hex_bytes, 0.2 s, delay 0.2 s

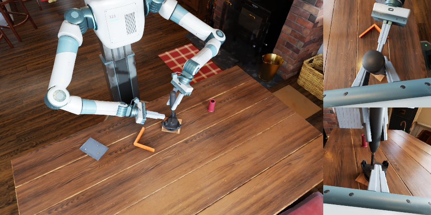R -13 1103 895, 90 42 12, 12 1 -99, 0. L 41 1028 918, -41 87 -28, -57 0 82, 37. Base. Camera 1220, -1 75 66, 100 2 0

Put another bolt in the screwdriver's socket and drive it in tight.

80F80090D7EA803809FFF8007F57FD800800800FFF800800800
